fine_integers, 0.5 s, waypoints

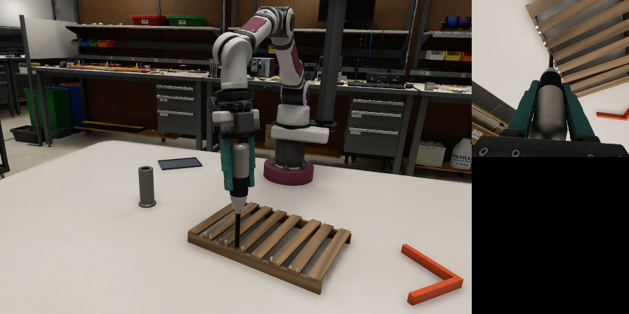R 532 -28 177, 13 13 -98, -70 72 0, 36. Camera 1126 136 428, -91 -27 -31, -29 96 3
53156,-2754,17700,-11153,27519,1065,3579

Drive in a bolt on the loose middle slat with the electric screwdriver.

53150,-2760,17398,-11165,27545,1047,2581
